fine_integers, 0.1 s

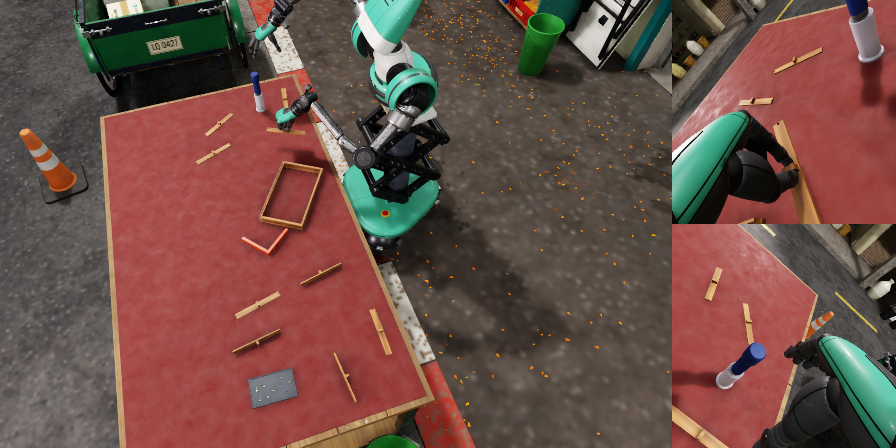R 507 -355 274, 0 0 -100, 100 0 0, 96, tips 15 -12 123, 21 106 124, 4 106 125, -13 107 122, -28 104 102. L 520 -45 103, 6 -3 -100, -90 44 -7, 0, tips 15 -37 125, 16 -55 126, 6 -44 65, -10 -43 57, -22 -41 52. Base. Camera 761 1476 1579, -16 -54 -83, -95 31 -2
50706,-35485,27428,-22206,-22217,-16,9600,1495,-1194,12310,2112,10563,12425,394,10616,12531,-1255,10666,12163,-2815,10434,10224,51985,-4498,10302,-16395,26348,-842,0,1548,-3675,12457,1609,-5485,12599,634,-4450,6455,-1006,-4271,5710,-2155,-4094,5225,0,0,0

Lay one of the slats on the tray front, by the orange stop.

50711,-35467,27449,-22212,-22222,-15,9600,1493,-1193,12310,2112,10562,12425,393,10616,12531,-1256,10666,12164,-2816,10434,10224,53472,140,10263,-16216,26566,-870,0,1653,-4573,12199,1732,-4540,12282,633,-4445,6435,-1018,-4296,5691,-2123,-4093,5224,-2,-22,0
